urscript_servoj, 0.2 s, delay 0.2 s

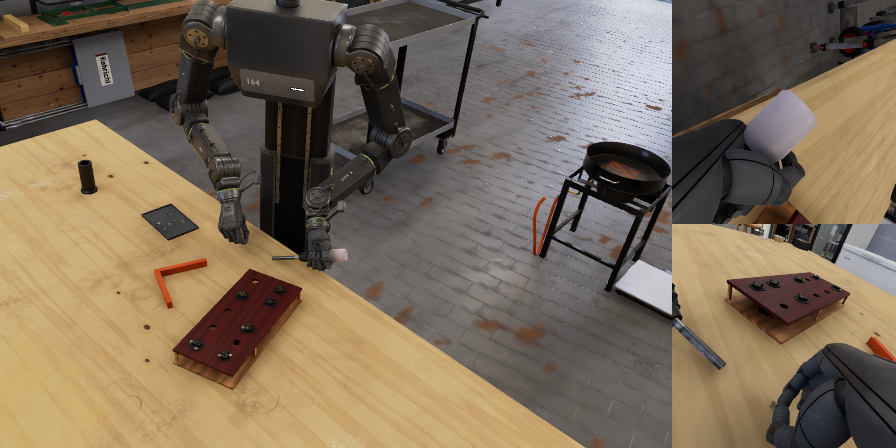R joints -21 22 -38 116 -4 -45 46, 289 -24 791, -6 37 -93, 99 13 -1, 0, tips 15 33 90, 16 43 91, 5 37 58, -8 35 52, -17 33 47. L joints -27 18 -30 103 -70 -49 -116, 360 194 819, 99 3 11, -9 -42 90, 0, tips 29 -53 86, 17 -30 59, 5 -29 59, -7 -25 55, -17 -25 53. Torso joints 818. Base. Camera 1541 431 1787, -81 -14 -57, -22 97 8
servoj([-0.3621, 0.3785, -0.6545, 2.0257, -0.0719, -0.7877, 0.7981]) # right
rq_move(255) # right
set_thumb([0.015, 0.033, 0.090]) # right
set_index([0.016, 0.043, 0.091]) # right
set_middle([0.005, 0.037, 0.058]) # right
set_ring([-0.008, 0.035, 0.052]) # right
set_little([-0.017, 0.033, 0.047]) # right
servoj([-0.4700, 0.3063, -0.5321, 1.8062, -1.2169, -0.8595, -2.0280]) # left
rq_move(255) # left
set_thumb([0.029, -0.053, 0.086]) # left
set_index([0.017, -0.030, 0.059]) # left
set_middle([0.005, -0.029, 0.059]) # left
set_ring([-0.007, -0.025, 0.055]) # left
set_little([-0.017, -0.025, 0.053]) # left
set_torso([0.818])
set_base([0.000, 0.000, 0.0000])

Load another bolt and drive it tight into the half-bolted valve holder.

servoj([-0.2822, 0.1907, -0.7432, 1.8305, -0.3324, -0.8001, 1.0116]) # right
set_thumb([0.015, 0.035, 0.089]) # right
set_index([0.016, 0.042, 0.090]) # right
set_middle([0.005, 0.037, 0.059]) # right
servoj([-0.4633, 0.2948, -0.5388, 1.7926, -1.2204, -0.8612, -2.0282]) # left
set_thumb([0.028, -0.055, 0.085]) # left
set_index([0.018, -0.039, 0.047]) # left
set_middle([0.004, -0.037, 0.049]) # left
set_ring([-0.008, -0.035, 0.044]) # left
set_little([-0.017, -0.033, 0.038]) # left
set_base([0.000, 0.000, 0.0003])
